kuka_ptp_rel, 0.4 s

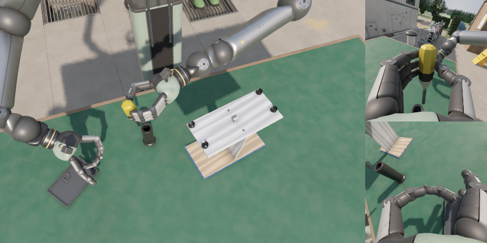R joints 3 47 -2 69 -70 14 115, 492 -367 841, 40 71 -58, 70 -64 -31, 0, tips 0 -9 128, 23 77 145, 0 5 130, -23 80 145. L joints 45 22 -89 100 6 -5 145, 461 -228 1026, 29 -95 -13, -94 -31 14, 27, tips 0 24 144, 23 -21 146, 0 -20 146, -23 -20 147. Torso joints 841. Base. Camera 863 -233 1634, -46 18 -87, 33 94 2

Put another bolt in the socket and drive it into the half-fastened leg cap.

R: PTP_REL {A1 -5.70, A2 -6.15, A3 -1.96, A4 -2.89, A5 1.24, A6 20.63, A7 -23.01}
R: GRIP(0.4)
R: SET_thumb({thumb_x 0.0, thumb_y -1.4, thumb_z 1.4})
R: SET_index({index_x 0.0, index_y 7.4, index_z -3.6})
R: SET_middle({middle_x 0.0, middle_y 2.5, middle_z 2.4})
R: SET_ring({ring_x 0.0, ring_y 6.3, ring_z -3.7})
L: PTP_REL {A1 0.01, A2 -0.02, A3 0.01, A4 -0.07, A5 -0.02, A6 0.04, A7 0.03}
L: GRIP(12.1)
L: SET_ring({ring_x 0.0, ring_y -0.8, ring_z 0.9})
